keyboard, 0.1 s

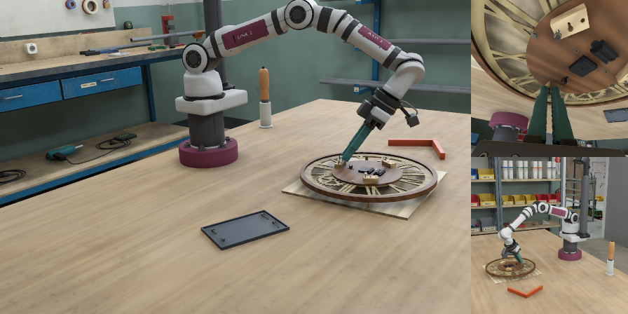R 249 371 1085, -55 83 7, -12 0 -99, 6. Camera 428, -2 31 95, 100 6 0

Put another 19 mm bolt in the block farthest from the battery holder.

> z15
